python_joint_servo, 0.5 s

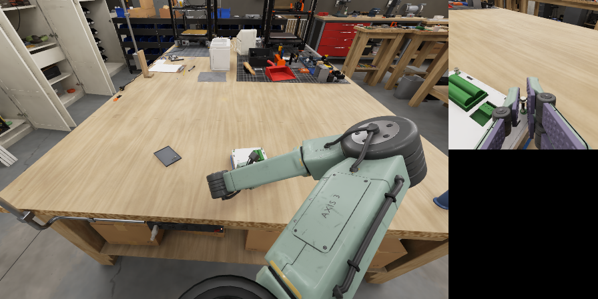R joints 50 112 -121 133 -144 106 135, 710 -149 63, 60 -73 -33, -75 -65 8, 8. Torso joints 587. Base. Camera 240 4 564, 75 3 -66, 5 -100 0
arm.servo_j([0.873, 1.957, -2.112, 2.318, -2.508, 1.842, 2.352])
arm.gripper.move(0.008)
torso.move(0.587)
base.move(0.000, 0.000, 0.000)

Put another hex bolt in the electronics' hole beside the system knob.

arm.servo_j([0.874, 1.954, -2.117, 2.317, -2.512, 1.841, 2.353])
arm.gripper.move(0.006)
